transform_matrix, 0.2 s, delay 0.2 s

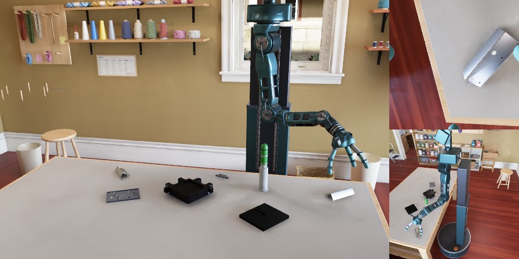R 300 396 891, 30 31 -90, -64 -64 -43, 148, tips 0 -87 151, 75 43 151, -75 43 151. Base. Camera 1888 199 1548, -91 -29 -30, -29 96 -3
matrix: 0.707 -0.641 0.299 0.300 -0.707 -0.637 0.307 0.396 -0.006 -0.428 -0.904 0.891; gripper: 0.148; thumb: 0.000 -0.087 0.151; index: 0.075 0.043 0.151; middle: -0.075 0.043 0.151
base: 0.000 0.000 0.000

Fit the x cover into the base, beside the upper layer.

matrix: 0.662 -0.678 0.320 0.324 -0.750 -0.596 0.288 0.376 -0.005 -0.431 -0.902 0.892; index: 0.075 0.044 0.151; middle: -0.075 0.043 0.152
base: 0.016 0.000 0.031
